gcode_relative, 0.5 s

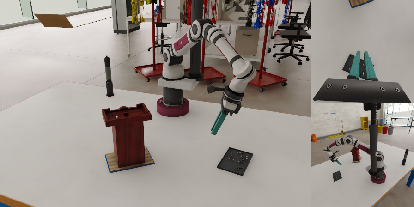R 358 292 129, 2 -34 -94, -97 -24 6, 11. Camera 1274 463 649, -83 -37 -41, -40 92 -2

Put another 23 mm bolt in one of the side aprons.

G91 G1 X-57.2 Y66.2 Z-66.0 A14.0 B6.9 C-1.4 S11.0
